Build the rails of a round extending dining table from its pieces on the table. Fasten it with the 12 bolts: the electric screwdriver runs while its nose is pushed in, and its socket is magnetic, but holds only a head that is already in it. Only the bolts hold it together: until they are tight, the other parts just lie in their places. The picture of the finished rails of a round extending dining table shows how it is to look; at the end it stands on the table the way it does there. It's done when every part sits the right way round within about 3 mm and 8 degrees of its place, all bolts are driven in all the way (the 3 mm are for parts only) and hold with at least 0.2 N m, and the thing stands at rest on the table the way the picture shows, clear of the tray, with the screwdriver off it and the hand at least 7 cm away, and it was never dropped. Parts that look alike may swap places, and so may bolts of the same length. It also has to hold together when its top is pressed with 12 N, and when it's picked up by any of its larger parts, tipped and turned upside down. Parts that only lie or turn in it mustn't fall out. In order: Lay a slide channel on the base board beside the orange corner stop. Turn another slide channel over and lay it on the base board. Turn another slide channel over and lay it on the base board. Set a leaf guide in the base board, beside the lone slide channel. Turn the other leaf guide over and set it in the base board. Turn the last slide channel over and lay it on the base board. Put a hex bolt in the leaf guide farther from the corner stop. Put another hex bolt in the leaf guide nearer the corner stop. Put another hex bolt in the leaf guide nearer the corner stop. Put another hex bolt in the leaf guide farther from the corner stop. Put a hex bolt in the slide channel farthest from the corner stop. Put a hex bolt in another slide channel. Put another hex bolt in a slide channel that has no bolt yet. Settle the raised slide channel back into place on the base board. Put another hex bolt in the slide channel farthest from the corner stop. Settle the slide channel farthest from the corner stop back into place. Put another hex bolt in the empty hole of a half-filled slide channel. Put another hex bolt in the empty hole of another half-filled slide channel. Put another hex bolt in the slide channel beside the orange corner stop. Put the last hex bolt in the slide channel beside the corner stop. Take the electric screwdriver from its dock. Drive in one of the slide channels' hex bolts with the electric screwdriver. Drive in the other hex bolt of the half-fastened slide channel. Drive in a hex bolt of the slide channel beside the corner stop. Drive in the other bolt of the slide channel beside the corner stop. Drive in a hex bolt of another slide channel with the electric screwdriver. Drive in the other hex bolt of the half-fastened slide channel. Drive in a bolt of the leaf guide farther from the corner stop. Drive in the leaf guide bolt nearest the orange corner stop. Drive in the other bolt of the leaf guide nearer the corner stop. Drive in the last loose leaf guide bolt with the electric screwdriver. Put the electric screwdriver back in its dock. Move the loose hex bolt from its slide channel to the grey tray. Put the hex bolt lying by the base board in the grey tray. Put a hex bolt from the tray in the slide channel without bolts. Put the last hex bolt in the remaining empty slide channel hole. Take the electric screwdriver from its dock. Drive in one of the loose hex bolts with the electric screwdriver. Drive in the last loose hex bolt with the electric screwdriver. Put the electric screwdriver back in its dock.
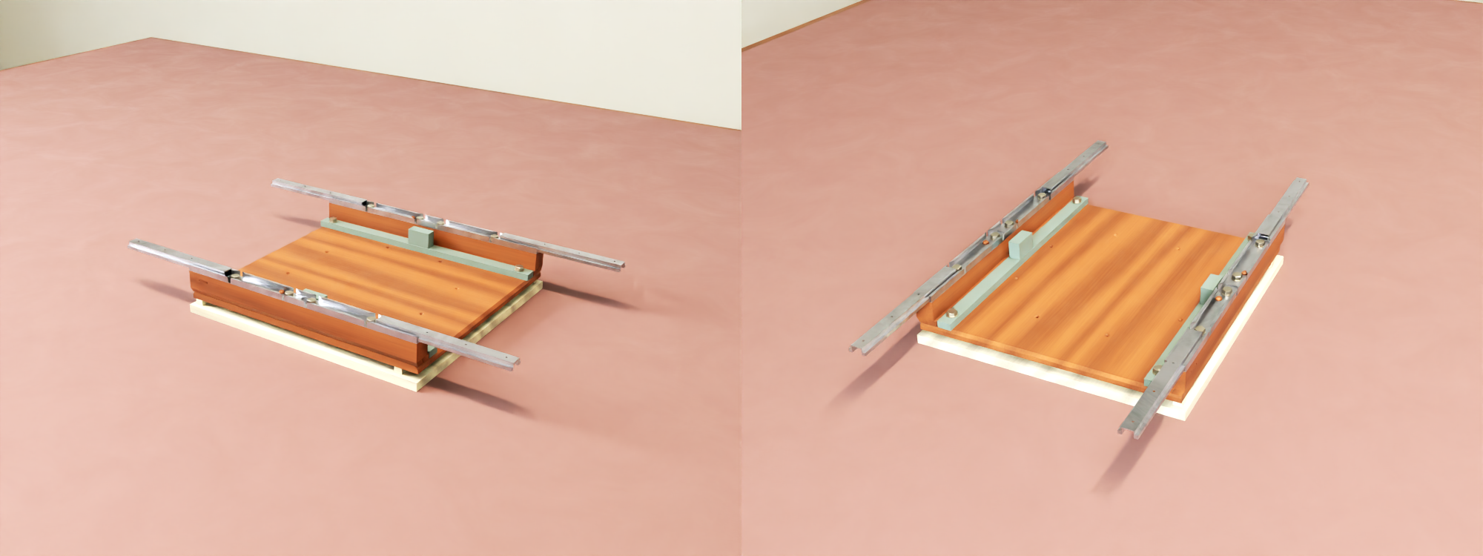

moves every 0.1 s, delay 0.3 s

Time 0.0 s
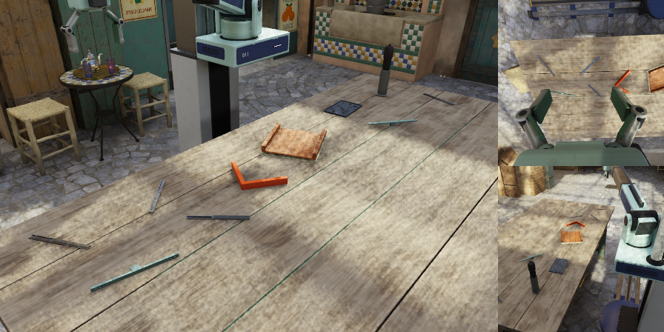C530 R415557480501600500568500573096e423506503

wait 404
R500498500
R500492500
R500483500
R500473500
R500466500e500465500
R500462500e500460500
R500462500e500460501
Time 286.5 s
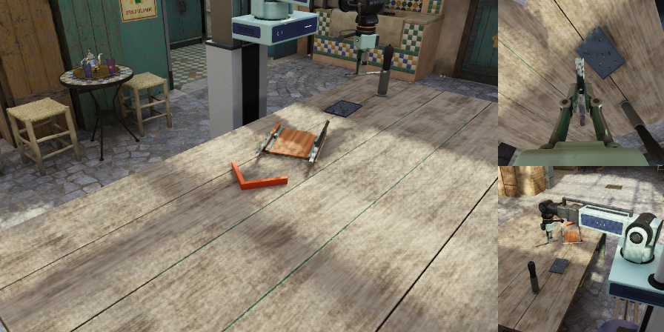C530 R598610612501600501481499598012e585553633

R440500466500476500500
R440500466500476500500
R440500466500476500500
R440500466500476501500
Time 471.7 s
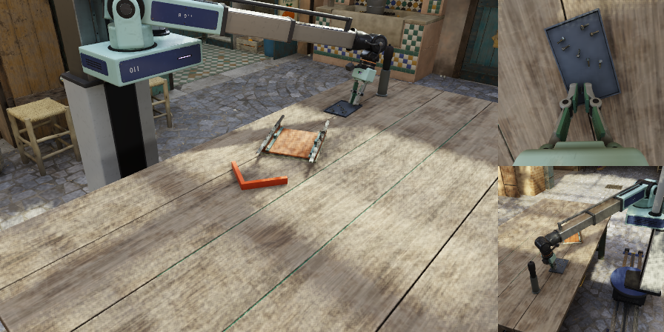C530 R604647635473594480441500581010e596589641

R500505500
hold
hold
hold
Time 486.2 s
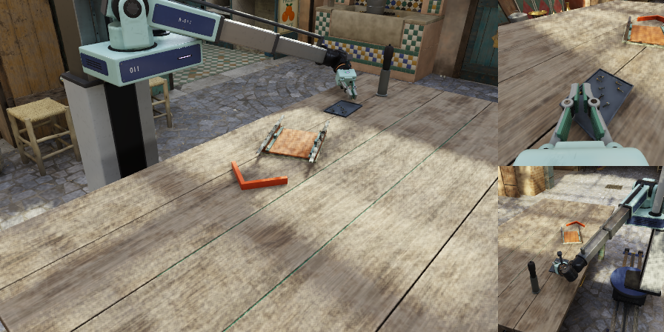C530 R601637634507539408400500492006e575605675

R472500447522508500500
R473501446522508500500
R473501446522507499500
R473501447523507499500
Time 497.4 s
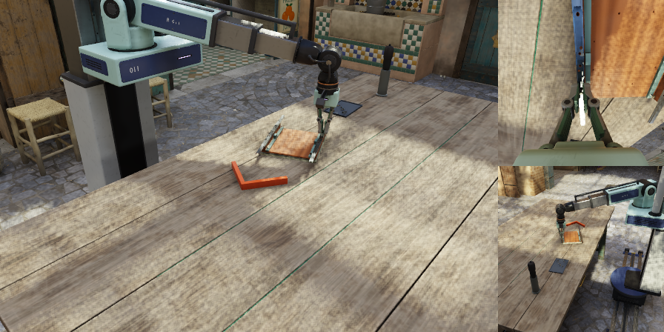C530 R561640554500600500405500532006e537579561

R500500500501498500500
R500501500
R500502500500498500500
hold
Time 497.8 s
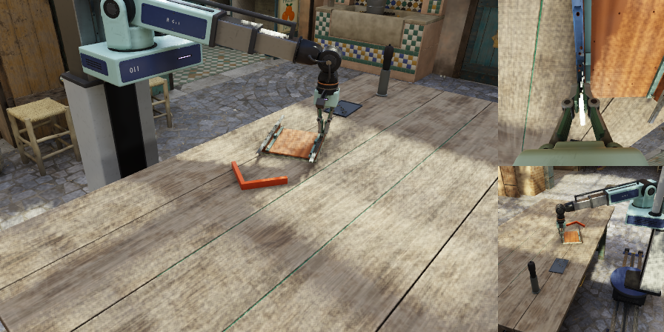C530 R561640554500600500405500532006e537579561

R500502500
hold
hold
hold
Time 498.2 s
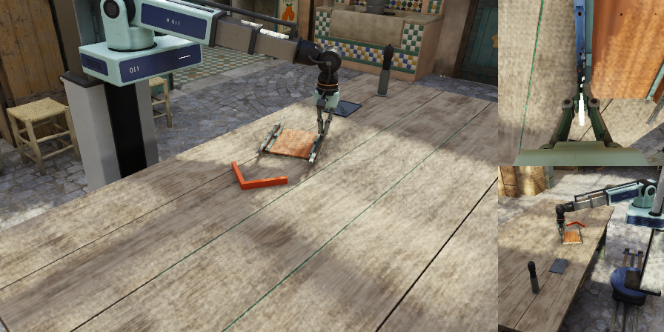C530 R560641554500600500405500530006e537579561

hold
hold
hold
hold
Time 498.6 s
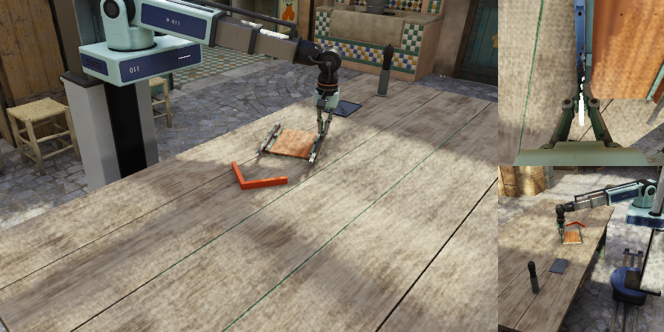C530 R560641554500600500405500530006e537579561

hold
hold
hold
R500501500500500500504
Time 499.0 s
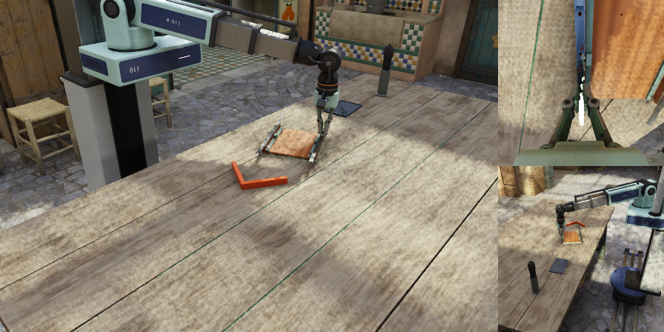C530 R560641554500600500405500530006e537579561

hold
hold
hold
hold
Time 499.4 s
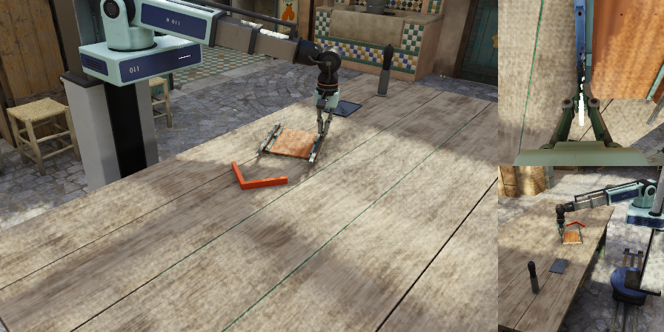C530 R560641554500600500405500530006e537579561

hold
hold
hold
hold
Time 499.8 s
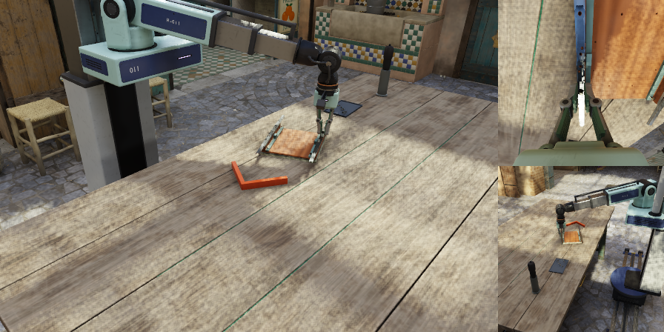C530 R560641554500600500405500530010e537579561

hold
hold
R500500500
R500498500
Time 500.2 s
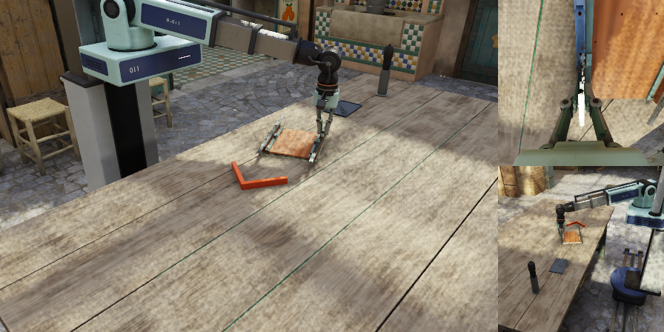C530 R560641554500600500405500530010e537579561

R500496500
R500494500
R500494500500500500507
R500495500
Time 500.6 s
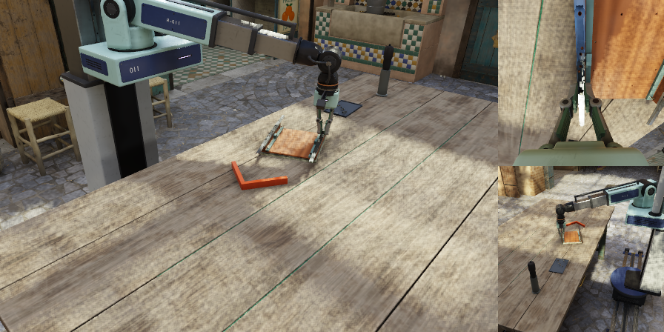C530 R560641554500600500405500530010e537579561

hold
hold
hold
hold
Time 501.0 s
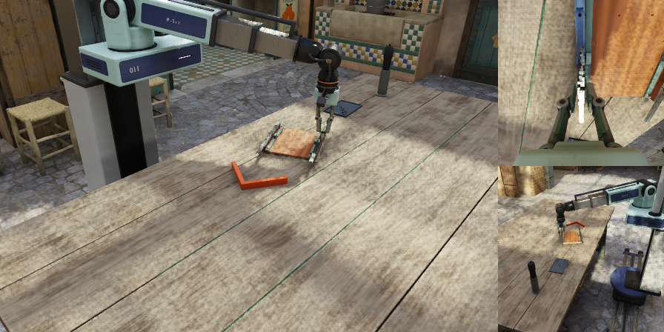C530 R560639554500600500405500530017e537577561

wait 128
R501497501500501500500
R501487502500502500500
R502480506499505500493
R505481515498511501500
R507488524497517501500
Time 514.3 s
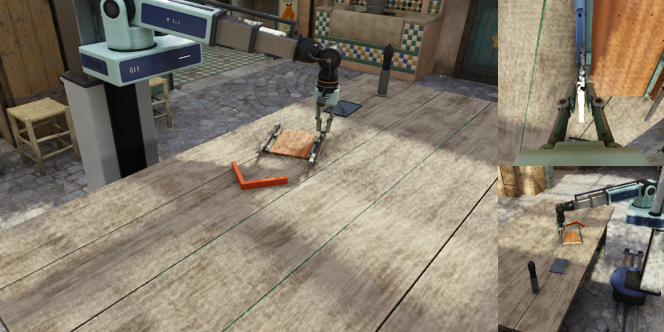C530 R560639554500600500405500530017e537577561

R509495530496521502504
R509498532496523502514
R509500533496524502500
R510500533496524503488
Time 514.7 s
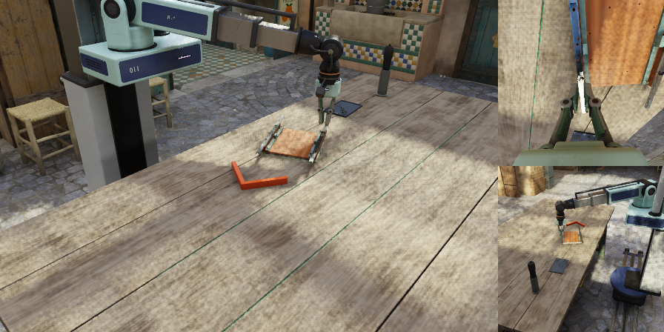C530 R562633559499600498409500542010e540572568

R510500533497524503500
R510500533497524503500
R509500532497524503500
R509500533497524503500
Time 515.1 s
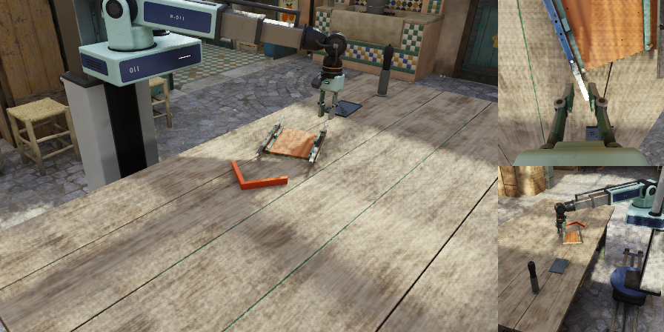C530 R565633569496600494422500563025e543572576

R509500533498524504500
R509500534498525504500
R509500534498525504500
R509499534498524504500
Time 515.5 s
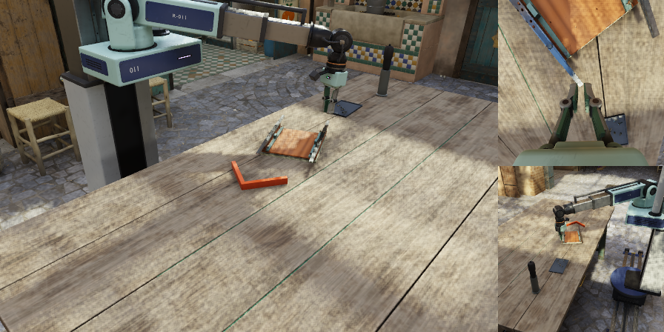C530 R568633580490599493442500581010e549572586

R509499533499524504500
R509500533500524505500
R509501533500524505500
R509501533500524505500
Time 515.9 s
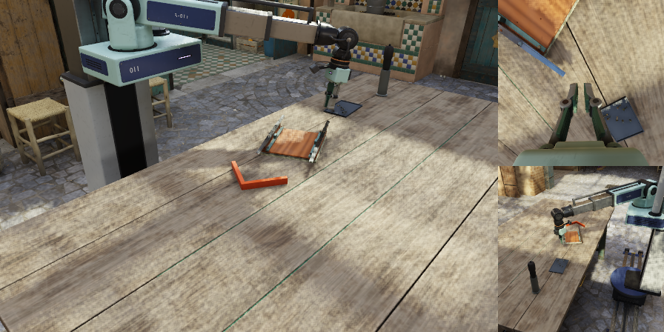C530 R571632591484598494467500594010e556573595

R509500533500524504500
R509500533500524504500
R509499533501524504500
R509499533501524505500
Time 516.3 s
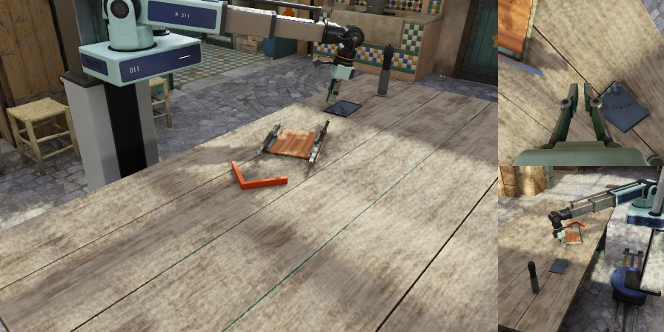C530 R574633602477597499494500600010e563574602

R509500533502524505500
R509502534502524504500
R508509531502522504500
R507517527502519503500
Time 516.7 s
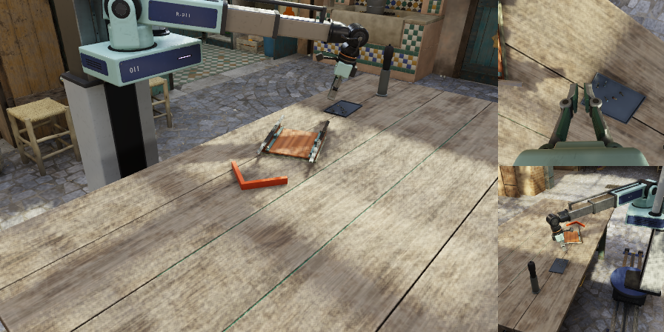C530 R577632612473596506521500598010e568574608

R506526519501514502500
R504530512501509501500
R502528505
R501521502
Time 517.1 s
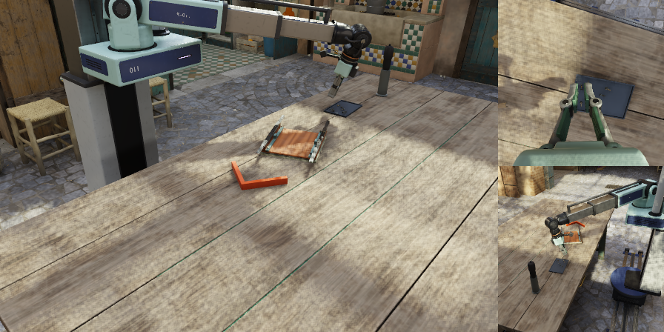C530 R580634623471595515545500589010e572577613

R500512500
hold
hold
hold
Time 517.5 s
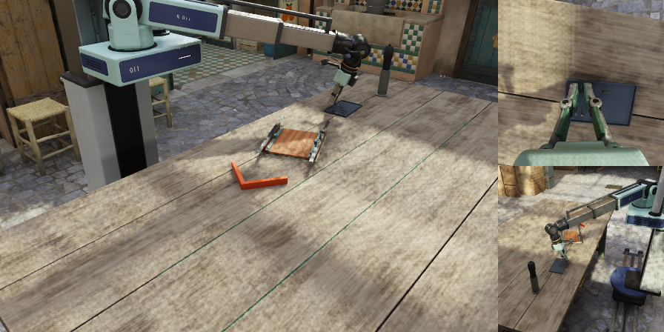C530 R581643626471594518552500585010e573585614

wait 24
R500503500
R500506500
R500507500
R500506500
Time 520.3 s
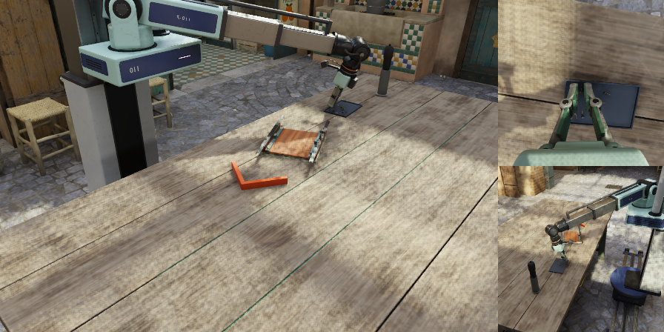C530 R581645626471594518552500585010e573586614

hold
R500502500
hold
hold
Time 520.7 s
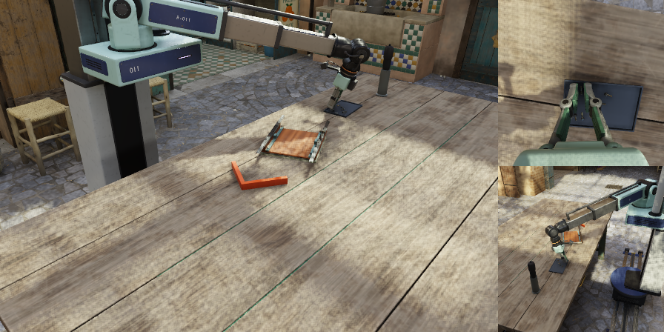C530 R580647626471594518552500585010e573588614

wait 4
R501500501
R502500503
R503500505
R503500506
R503500505
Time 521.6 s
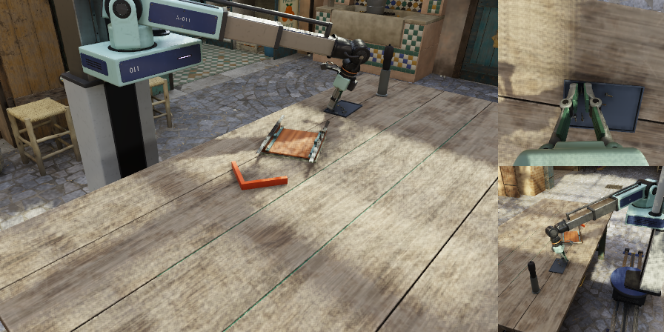C530 R581647626471594518552500585010e573588614

hold
hold
R500500500500499500500
R499500499500497500500
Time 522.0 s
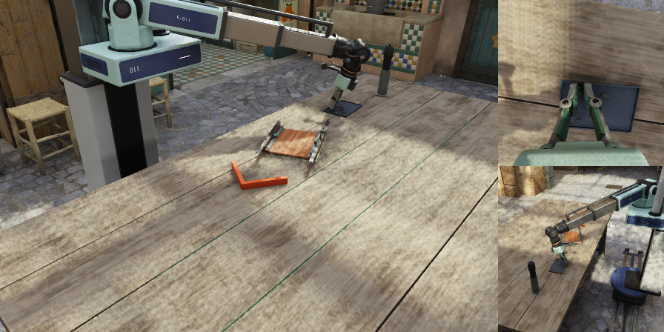C530 R581647628471594518552500585010e574588615

R499500499500496500500
R500500499500496500500
R500500499500496500500
R500500500500496500500
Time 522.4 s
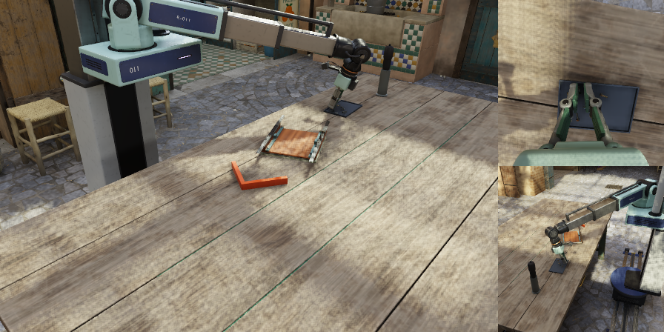C530 R582647628471594517551500586010e575588616

R500500500500496501500
R500500500500497501500
R500500499500496500500
R499499499500496500500
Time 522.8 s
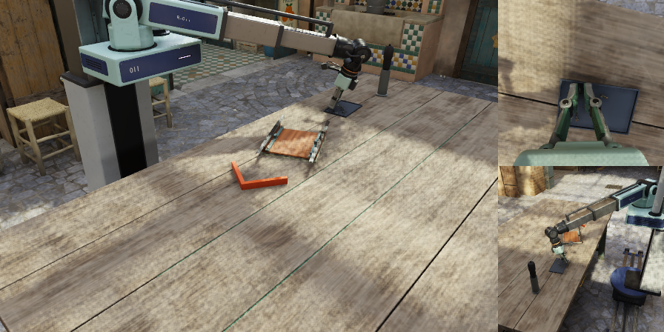C530 R582647627470594516547500588010e575588616

R499499499500496500500
R499499499500496500500
R500500499500496500500
R500500499500496500500
